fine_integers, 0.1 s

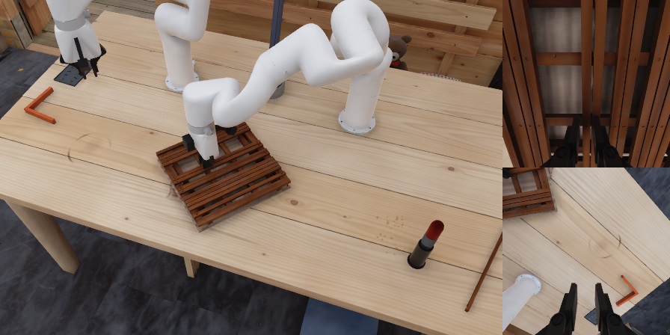R 400 -429 300, 0 0 -100, 64 -77 0, 24. L 435 -75 71, 0 -1 -100, 65 76 -1, 17. Camera 1209 348 1122, -59 -21 -78, -32 95 -1
40022,-42885,29968,29489,10731,-55,2405,43462,-7453,7071,10921,29411,-112,1746

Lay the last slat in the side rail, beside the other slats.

40017,-42872,29958,29490,10731,-56,2404,43509,-7435,7671,10920,29411,-111,1746
